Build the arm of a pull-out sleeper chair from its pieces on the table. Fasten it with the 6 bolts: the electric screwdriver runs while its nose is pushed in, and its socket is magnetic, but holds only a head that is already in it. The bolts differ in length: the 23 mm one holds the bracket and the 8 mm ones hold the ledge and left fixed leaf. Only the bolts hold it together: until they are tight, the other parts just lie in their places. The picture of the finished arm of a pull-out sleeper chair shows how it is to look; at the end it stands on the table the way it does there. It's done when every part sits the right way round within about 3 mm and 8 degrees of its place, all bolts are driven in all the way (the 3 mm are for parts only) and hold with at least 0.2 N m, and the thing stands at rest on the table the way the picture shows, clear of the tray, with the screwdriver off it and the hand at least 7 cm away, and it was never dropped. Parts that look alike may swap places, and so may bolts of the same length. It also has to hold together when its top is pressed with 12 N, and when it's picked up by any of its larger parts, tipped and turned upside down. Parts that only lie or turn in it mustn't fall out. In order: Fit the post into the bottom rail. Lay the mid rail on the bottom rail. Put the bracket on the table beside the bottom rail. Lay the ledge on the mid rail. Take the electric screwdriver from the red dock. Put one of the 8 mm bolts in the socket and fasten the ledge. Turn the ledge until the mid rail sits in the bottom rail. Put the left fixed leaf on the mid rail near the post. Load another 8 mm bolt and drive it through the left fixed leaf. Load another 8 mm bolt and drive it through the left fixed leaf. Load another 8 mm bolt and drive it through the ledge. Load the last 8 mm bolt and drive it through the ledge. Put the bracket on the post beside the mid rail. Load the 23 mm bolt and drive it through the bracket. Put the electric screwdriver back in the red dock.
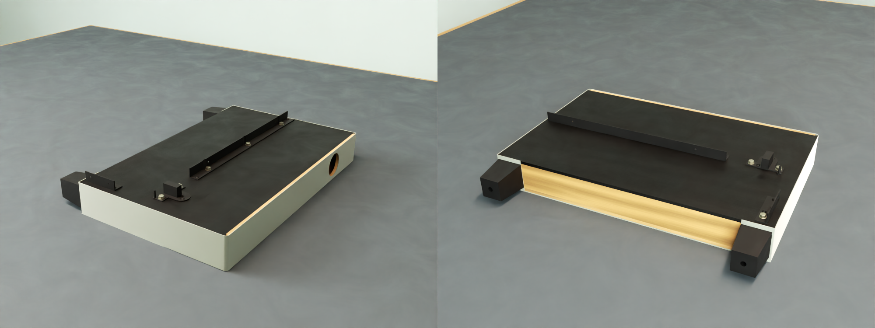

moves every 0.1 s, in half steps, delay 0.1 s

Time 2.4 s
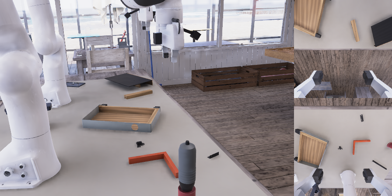C518 R519540477500600500521500402080e410455440 L499524609500600500479500598080e380456613

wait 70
L498508501
L494520507500500500494
L488542513500498500500
L484564523500496500492
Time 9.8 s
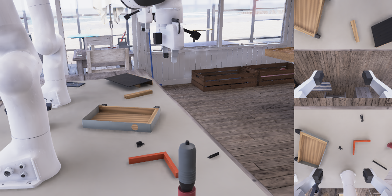C518 R519540477500600500521500402080e410455440 L498527609500600500479500598074e380456613

L478582527500496500500
L476590529500496500495
L472592526500496500500
L472594528501496498495
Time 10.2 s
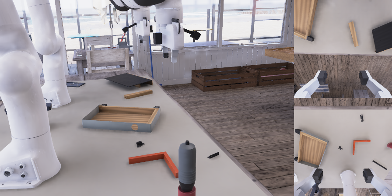C518 R519540477500600500521500402080e410455440 L494544615499600500476500597064e380456614

L471592530501496498500
L473592530500494500495
L473590530500494500500
L473592530501496498496
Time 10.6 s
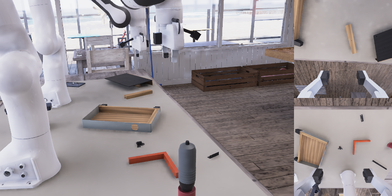C518 R519540477500600500521500402080e410455440 L488564621499600500472500596054e383456615

L473590530501496498500
L473592530500496500495
L474590528500496500500
L474586526500496500500
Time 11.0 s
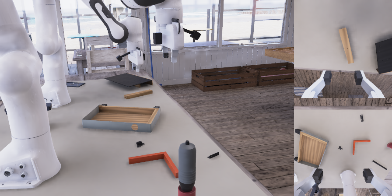C518 R519540477500600500521500402080e410455440 L483583627500600500470500595045e391458617

L479570523501496498500
L485548519
L491524510
L497508503502500501503
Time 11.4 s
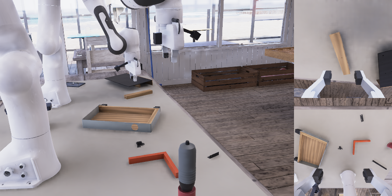C518 R519540477500600500521500402080e410455440 L479596632500600499468501595045e400461619

hold
hold
L500500500500500500496
hold
hold
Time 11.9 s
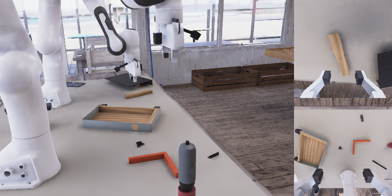C518 R519540477500600500521500402080e410455440 L478597632500600500468500595048e401461619

hold
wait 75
L499506498500496500500
L498516493500490500503
L495532486498480499500
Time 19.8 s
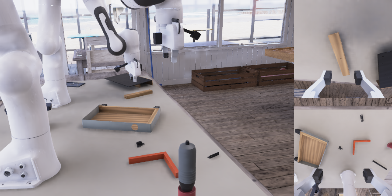C518 R519540477500600500521500402080e410455440 L478597632500600500467500594044e401461619

L493550480498470499500
L494550478500470500496
L494538482500478500500
L498520491501488498500
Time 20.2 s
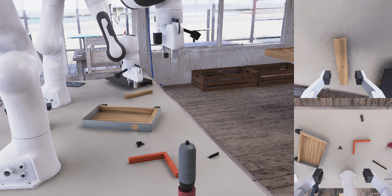C518 R519540477500600500521500402080e410455440 L477606628500600499450500586047e409465619

hold
hold
hold
hold
hold
